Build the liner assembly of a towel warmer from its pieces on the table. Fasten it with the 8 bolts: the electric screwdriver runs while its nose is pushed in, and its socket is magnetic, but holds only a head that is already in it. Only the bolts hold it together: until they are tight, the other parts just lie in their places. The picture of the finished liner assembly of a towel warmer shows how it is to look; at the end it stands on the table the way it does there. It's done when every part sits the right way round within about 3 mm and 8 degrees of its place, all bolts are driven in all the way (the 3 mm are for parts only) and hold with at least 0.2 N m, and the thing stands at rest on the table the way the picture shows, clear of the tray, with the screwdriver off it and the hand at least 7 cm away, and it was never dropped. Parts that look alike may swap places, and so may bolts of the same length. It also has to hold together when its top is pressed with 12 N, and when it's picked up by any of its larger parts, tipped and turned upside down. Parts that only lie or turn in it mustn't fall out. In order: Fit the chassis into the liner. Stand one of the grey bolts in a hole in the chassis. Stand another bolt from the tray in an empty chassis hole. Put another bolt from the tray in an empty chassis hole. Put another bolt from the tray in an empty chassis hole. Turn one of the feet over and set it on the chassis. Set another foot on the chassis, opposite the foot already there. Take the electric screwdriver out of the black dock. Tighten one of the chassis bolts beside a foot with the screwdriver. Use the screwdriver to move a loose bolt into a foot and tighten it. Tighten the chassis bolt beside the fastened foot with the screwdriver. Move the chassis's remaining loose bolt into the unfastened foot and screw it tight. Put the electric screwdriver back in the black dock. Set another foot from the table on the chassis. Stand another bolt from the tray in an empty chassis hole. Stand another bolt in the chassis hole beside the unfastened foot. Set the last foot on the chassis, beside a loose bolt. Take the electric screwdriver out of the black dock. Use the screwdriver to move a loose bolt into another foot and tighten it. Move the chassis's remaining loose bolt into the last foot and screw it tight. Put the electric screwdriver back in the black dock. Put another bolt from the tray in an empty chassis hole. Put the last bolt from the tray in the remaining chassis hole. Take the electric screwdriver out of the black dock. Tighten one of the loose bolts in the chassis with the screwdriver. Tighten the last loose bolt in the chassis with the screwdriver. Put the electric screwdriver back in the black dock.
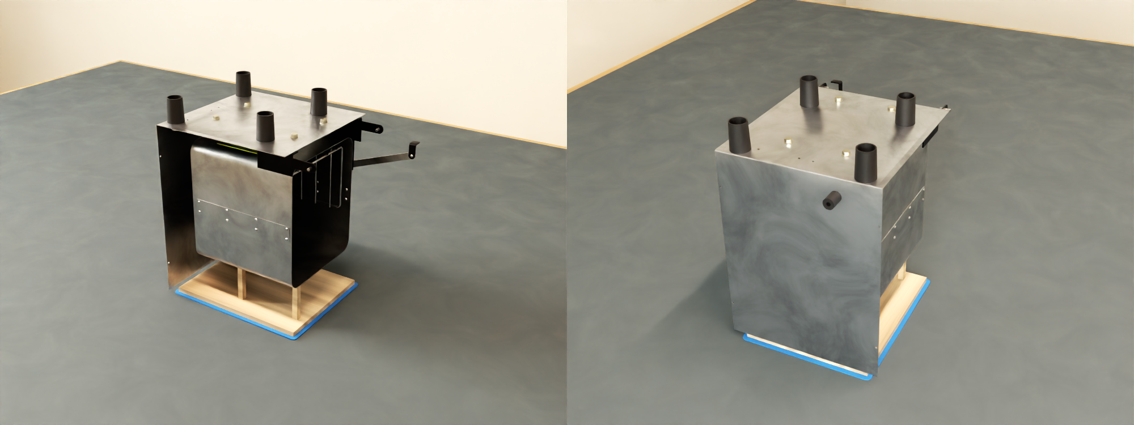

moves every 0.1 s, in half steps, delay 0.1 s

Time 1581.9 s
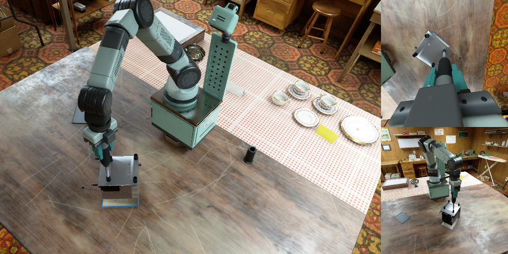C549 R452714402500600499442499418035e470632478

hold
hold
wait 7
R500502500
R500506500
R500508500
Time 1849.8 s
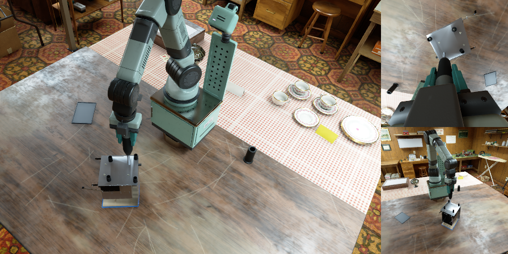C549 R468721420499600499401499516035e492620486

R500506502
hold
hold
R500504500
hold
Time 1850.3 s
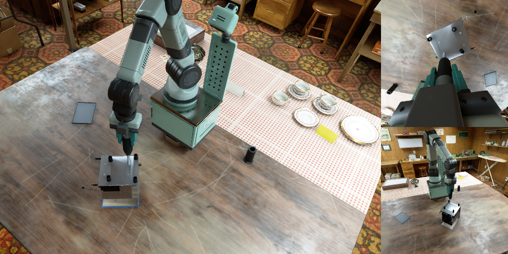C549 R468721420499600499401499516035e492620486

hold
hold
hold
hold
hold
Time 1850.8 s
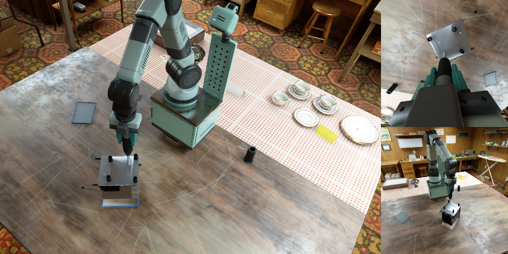C549 R468721420499600499401499515035e492620486

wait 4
R500502500
R500496500
R500490502
R502482502
R502468500
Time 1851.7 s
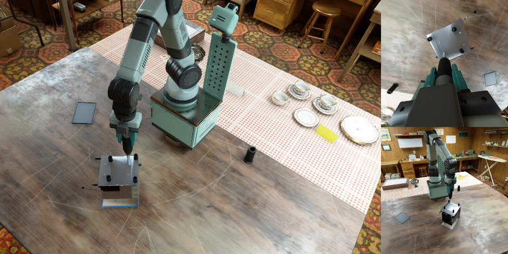C549 R468720420499600499401499516035e492620486

R500458498
R500454498
R500458500
R500466500
R500478500
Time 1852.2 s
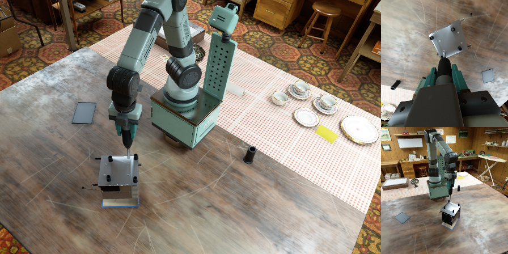C549 R468710420499600499401499516035e496618489

R498486500
hold
hold
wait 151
R493498493
R481498485
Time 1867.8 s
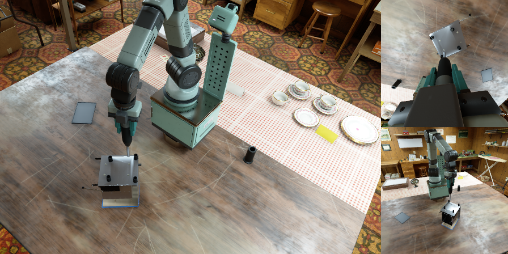C549 R468707420499600499401499516035e497618490

R464498473
R446500462
R437502455
R439502455e438532465
R445502460500500500500
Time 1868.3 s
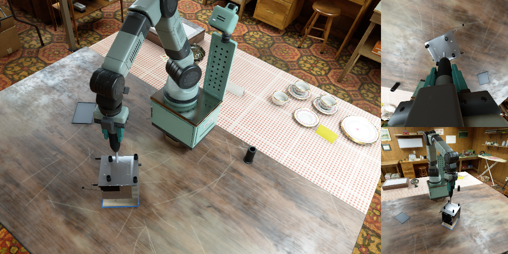C549 R457708412499600500401500516035e487623483

R457500472
R473500480
R484498488500500500500
R493498495
hold
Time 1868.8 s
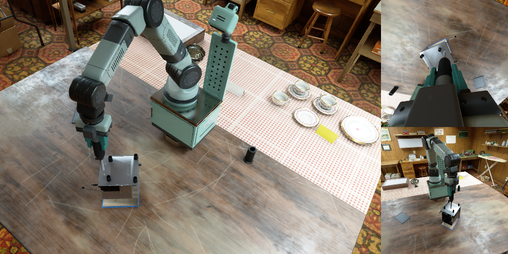C549 R447708404500600500401500516035e477628477

hold
hold
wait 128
R500500502500508500500
R500502502500516500500
R500506502500526500500
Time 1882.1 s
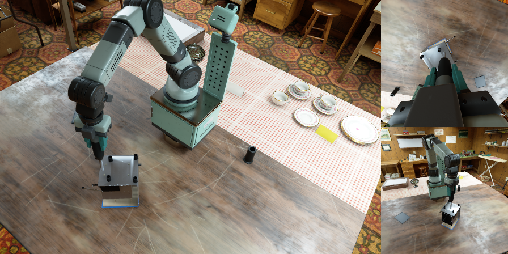C549 R447709404500600500402500520035e477628477

R501510504500536500500
R501512506500542500500
R499512506500546500500
R499512506500542500500
R501516504500534500500
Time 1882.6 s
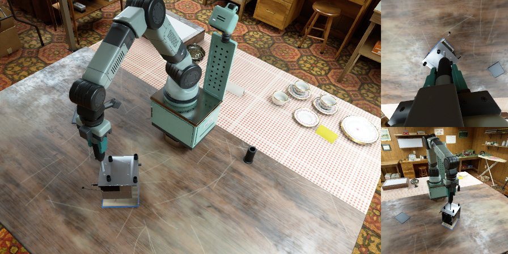C549 R447712405500600500416500554035e479628476

R500522502500520500500
R500524502500510500500
R500518500
R500508500
R500502500
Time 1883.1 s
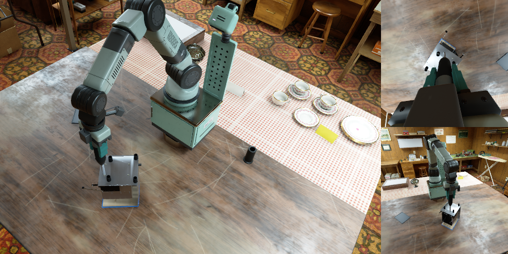C549 R447718406500600500424500565035e479629474

hold
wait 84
R502496500
R504496499500500502500
hold
hold
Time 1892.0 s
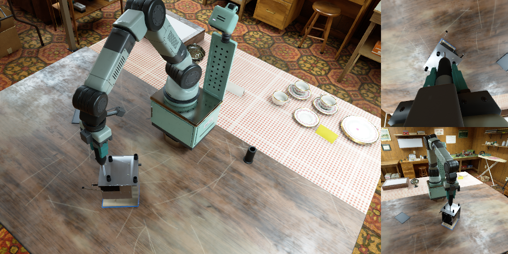C549 R447718406499600500424499564035e479629474

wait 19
R500500500
R500502500
R502502500
R502502500
R500502500
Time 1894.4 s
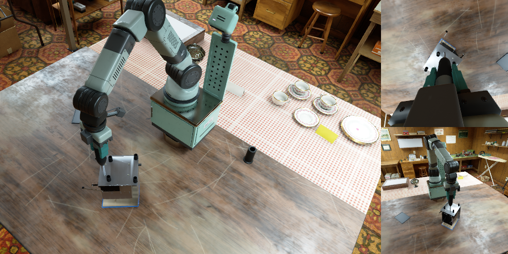C549 R447719406499600500424499565035e479629474

R498502500
hold
R500500500
R500502500
hold
R500504500
hold
R500504502
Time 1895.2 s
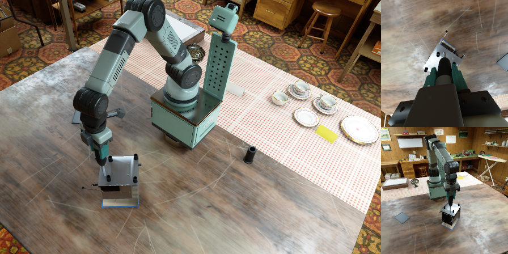C549 R447720406499600500424499565035e479629474

hold
R500504500
R500506500
hold
hold
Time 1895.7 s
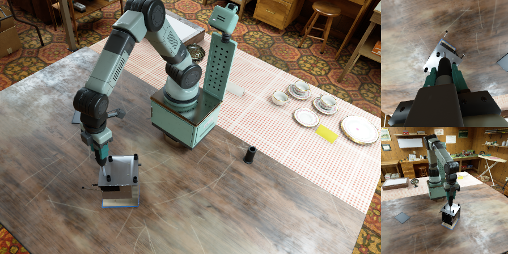C549 R447720406499600500424499565035e479629474

hold
hold
hold
hold
hold
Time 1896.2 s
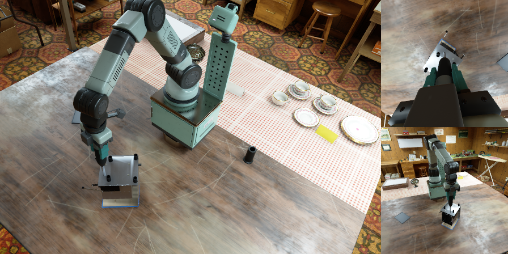C549 R447720406499600500424499565035e479629474

R500506502
hold
hold
R500504500
hold
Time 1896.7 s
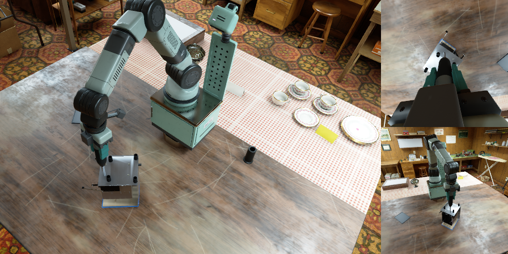C549 R447720406499600500424499565035e479629474

hold
R500506500
hold
hold
hold
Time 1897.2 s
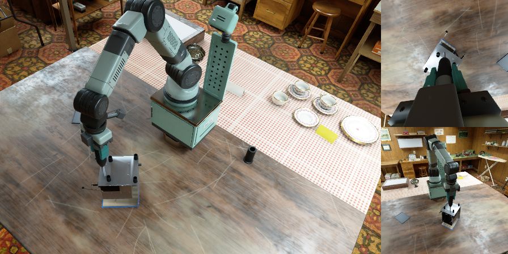C549 R447721406499600500424499565035e479629474

hold
hold
hold
R500506500
hold
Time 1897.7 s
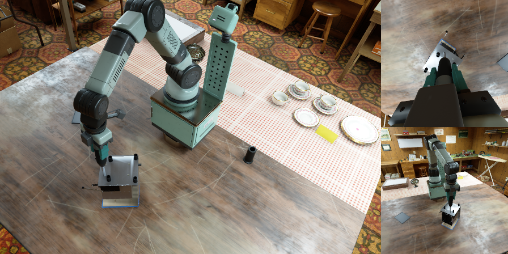C549 R447721406499600500424499565035e479629474

hold
hold
hold
hold
R500506500
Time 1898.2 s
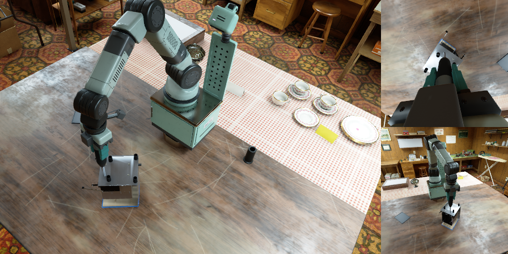C549 R447721406499600500424499565035e479629473

hold
hold
hold
hold
hold
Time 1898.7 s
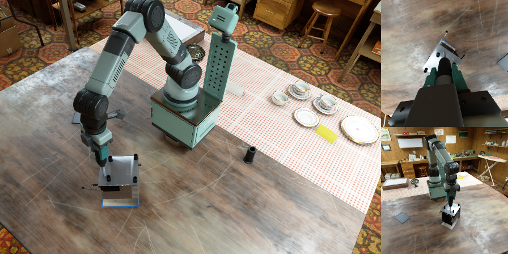C549 R447721406499600500423499564035e479629473

hold
hold
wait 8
R500500500
R500492500
R500484500
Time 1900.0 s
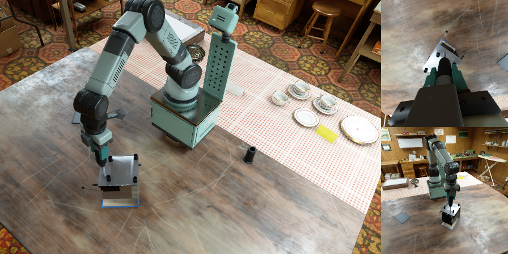C549 R447721406499600500424499564035e479629473

R500474500
R500460500
R500454500
R500454498
R500462498
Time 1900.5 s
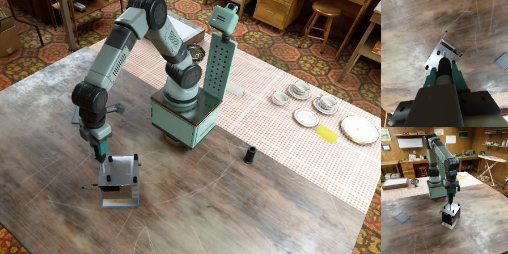C549 R447713406499600500424499565035e481628475

R500474500
R500484500
hold
hold
hold
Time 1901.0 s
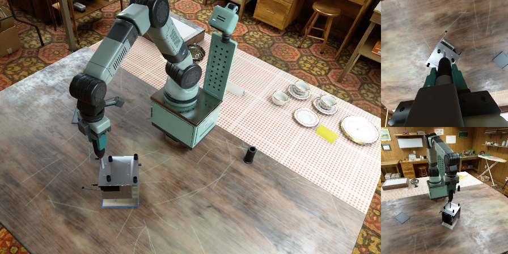C549 R447707406499600500424499565035e482627476

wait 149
R510498500
R524498500
R544498499
R564500498
R583502500500498500500
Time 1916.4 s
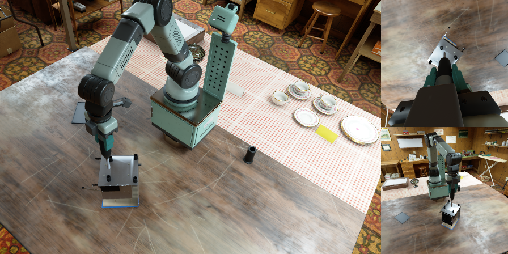C549 R454708406499600500424499565035e485625477

R595502500
R601504499
R605504498
R601504499500498498500
R601504501
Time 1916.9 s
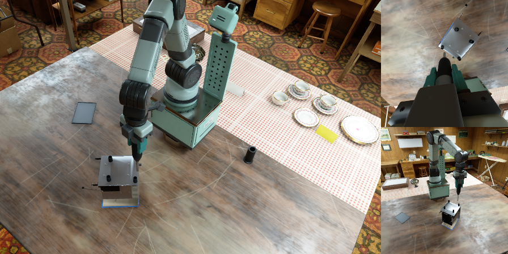C549 R484710406499600500423499563035e498620481

R602506505500498500500
R600506509500496500500
R601506511
R601506515500496498500
R600508517500494498500
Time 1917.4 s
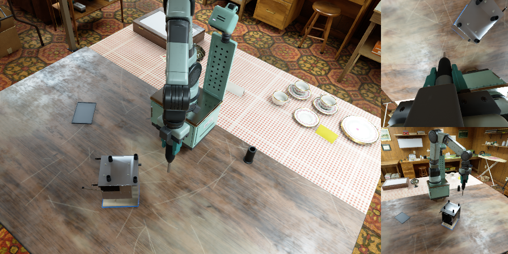C549 R509712408499600499421499562035e505619482

R600510521500494500500
R601510523502494500500
R601512525502494500500
R600514529500494498500
R596514532500492498500
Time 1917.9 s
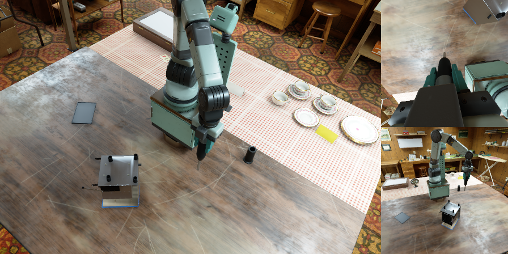C549 R536715415499600500418499557035e511618483

R592514533500492500500e512504486
R596514534500492500500
R591514537500494498500
R587516543500492498500
R584520550500492500500
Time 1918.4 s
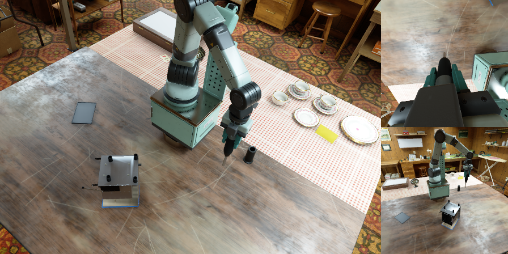C549 R562720426500600499414500551035e516619479

R582522558502492500500
R579522565502492500500
R573522568500492498500
R567524571500492498500
R564524575500492500500
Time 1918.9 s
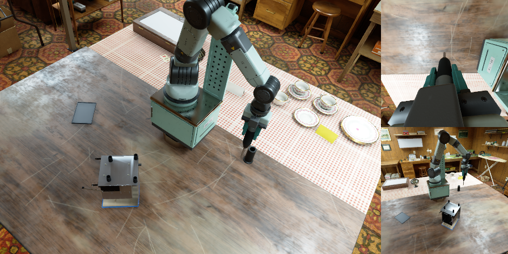C549 R583727443500600499410500544035e524621476

R560524574500492500500
R560524574502492500500
R550526565502494500500
R540528553500494498500
R526534537e531516479
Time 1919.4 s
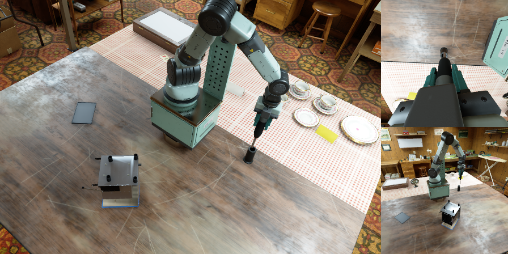C549 R599735464500600500407500538035e537624473

R515540518500498500500
R505544507
R503548504
R500554502
R500562500
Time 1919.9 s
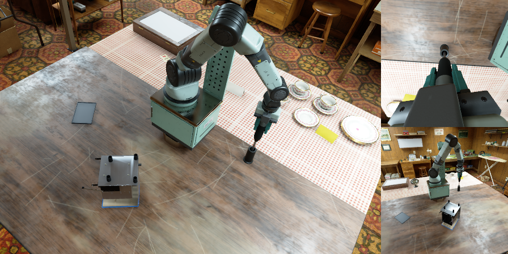C549 R601747466500600500407500537035e544629468

R500562500
R500554502
R500542502
R500530502
R500520500
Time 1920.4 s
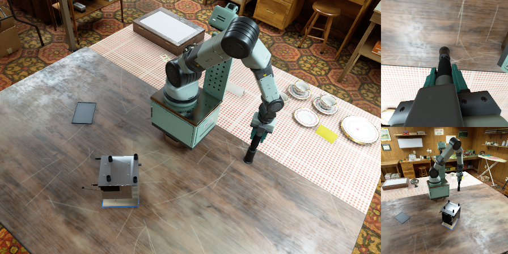C549 R601763467500600500407500537035e555637463

R500510500
R500504500
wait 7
R500500500500500500519
hold
hold
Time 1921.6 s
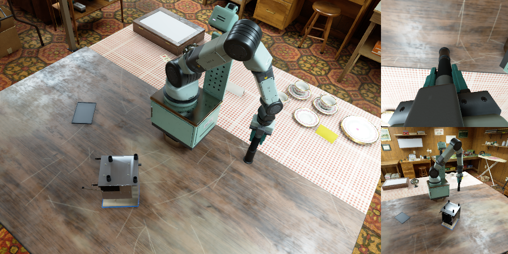C549 R601765467500600500407500537035e557638463

hold
hold
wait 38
R500494500
R500482500
R500464500
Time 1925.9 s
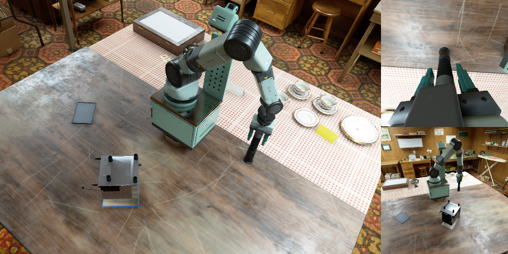C549 R601764467500600500407500537054e556637463

R500444498
R502430498
R500428500
R498434500e458474516
R500448500
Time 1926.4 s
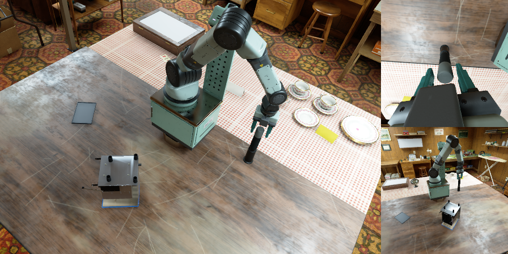C549 R601749467500600500407500537054e546630467

R500464500
R500480502
R500490500
hold
hold
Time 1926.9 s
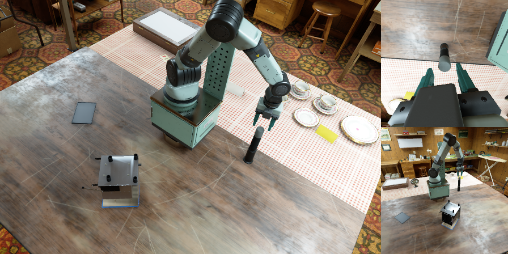C549 R601740467500600500407500537054e540626470

hold
hold
hold
hold
hold
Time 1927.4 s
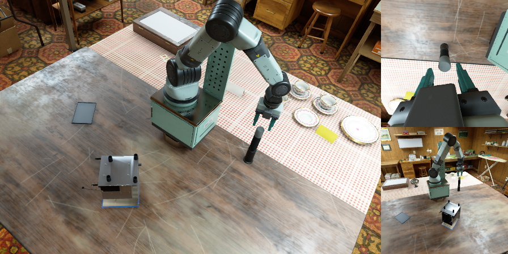C549 R601740467500600500407500537054e540626470

hold
hold
hold
hold
hold
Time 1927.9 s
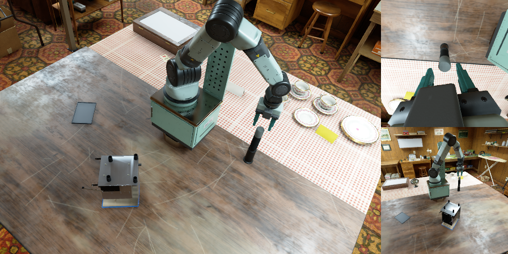C549 R601740467500600500407500537054e540626470

done
